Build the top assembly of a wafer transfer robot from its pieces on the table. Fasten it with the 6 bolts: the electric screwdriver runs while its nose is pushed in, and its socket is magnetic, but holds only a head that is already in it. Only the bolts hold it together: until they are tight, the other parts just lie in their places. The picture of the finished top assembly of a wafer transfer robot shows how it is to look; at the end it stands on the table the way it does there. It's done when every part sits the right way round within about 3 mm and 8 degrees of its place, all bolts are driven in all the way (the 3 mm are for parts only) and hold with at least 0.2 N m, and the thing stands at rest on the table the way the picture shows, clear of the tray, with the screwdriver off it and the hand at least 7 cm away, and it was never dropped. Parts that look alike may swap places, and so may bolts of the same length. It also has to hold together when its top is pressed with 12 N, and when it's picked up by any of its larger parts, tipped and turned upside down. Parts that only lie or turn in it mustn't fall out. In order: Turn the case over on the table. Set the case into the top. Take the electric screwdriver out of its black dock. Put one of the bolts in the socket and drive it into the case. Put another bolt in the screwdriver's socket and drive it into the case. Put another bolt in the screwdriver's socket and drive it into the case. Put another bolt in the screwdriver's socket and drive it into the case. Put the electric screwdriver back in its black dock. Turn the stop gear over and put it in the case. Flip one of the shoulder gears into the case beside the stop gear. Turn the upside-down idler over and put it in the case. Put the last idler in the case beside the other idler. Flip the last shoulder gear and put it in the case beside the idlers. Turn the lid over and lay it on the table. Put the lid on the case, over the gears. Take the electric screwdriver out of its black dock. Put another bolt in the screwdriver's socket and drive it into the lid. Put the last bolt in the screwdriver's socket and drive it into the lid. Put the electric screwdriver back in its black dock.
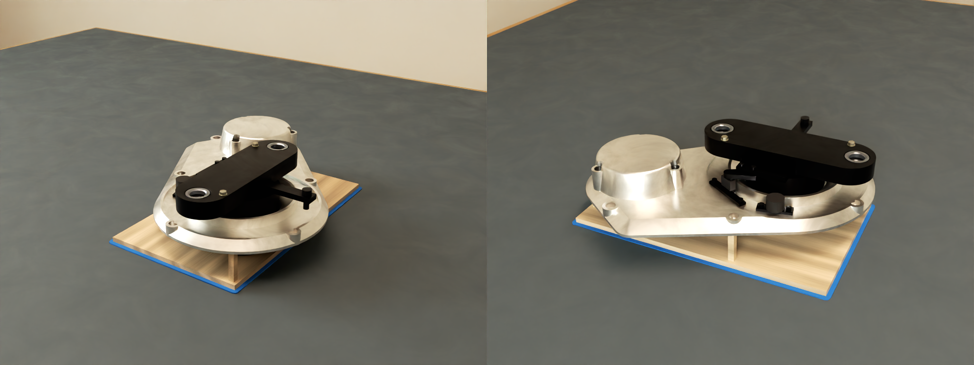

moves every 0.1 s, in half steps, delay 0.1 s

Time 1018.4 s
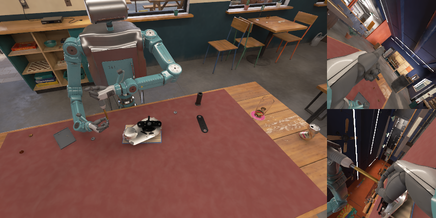C545 R421673399585467542543495410000t518540606i519553607m506545563e344670463 L404619402402495519519499598000t565405579i522466567m505468563e516627455

hold
Rt500505497i501495497
hold
hold
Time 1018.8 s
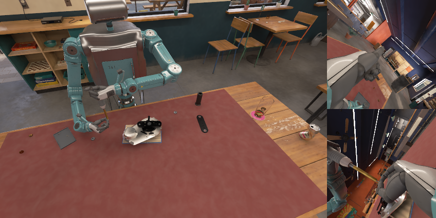C545 R421674399585467542543495410000t517540606i519553607m506545563e344670463 L404619402402495519519499598000t565405579i522466567m505468563e516627455

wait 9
Rt501505497
hold
hold
hold
hold
hold
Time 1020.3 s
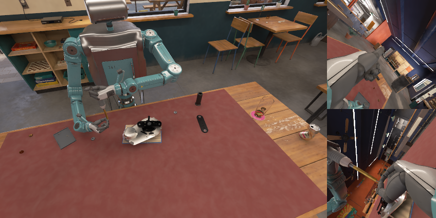C545 R421674399585467542543495410000t517540606i519553607m506545563e344670463 L404619402402495519519499598000t565405579i522466566m505468563e516627455

hold
hold
hold
hold
hold
hold
hold
hold
Ri501496498
Rt502506497
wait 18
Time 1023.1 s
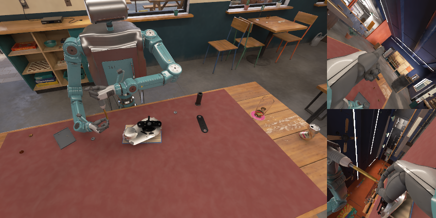C545 R420674399585467542543495410000t517541606i519553607m506545563e344670463 L404619402402495519519499598000t565405579i522466566m505468563e516627455

hold
hold
R500500500
R500502500
R500506500
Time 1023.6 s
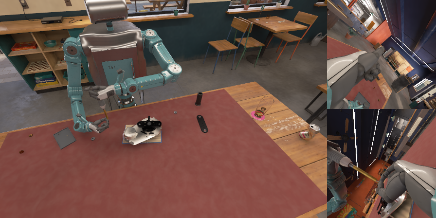C545 R420674399585467542543495410000t517541606i519553607m506545563e344670463 L404619402402495519519499598000t565405579i522466566m505468563e516627455

R500508502
R500506502
Rt500504498i500497499
Rt500503498m500500501
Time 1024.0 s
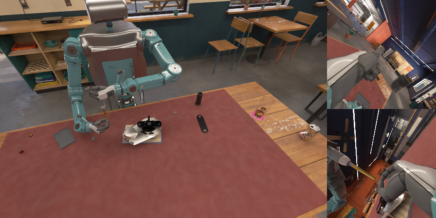C545 R421675399585467542543495410000t518542606i520552607m506545563e345670463 L404619402402495519519499598000t565405579i522466566m505468563e516627455

R500500500t500504498
R500502500t501505497i501496498
hold
R500498500m500500499
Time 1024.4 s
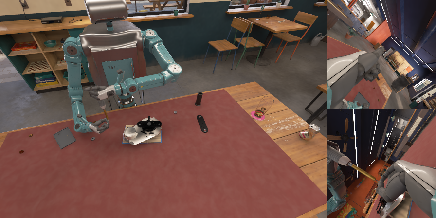C545 R420675399585467542543495410000t518542606i519552607m506545563e345670463 L404619402402495519519499598000t565405579i522466566m505468563e516627455

R500498500t500505497
hold
hold
hold
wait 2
